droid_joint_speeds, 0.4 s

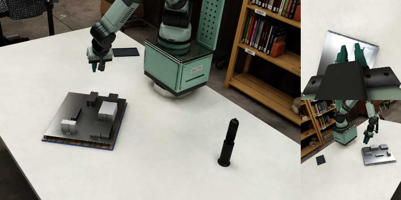R joints -36 40 -38 120 -2 37 113, 378 -84 950, -14 -43 -89, -95 31 0, 21. Camera 1040 1032 1687, -54 -62 -57, -78 62 7

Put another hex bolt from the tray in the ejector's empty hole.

[0.48, 0.29, -0.14, -0.15, 0.23, 0.20, 0.12, 0.86]
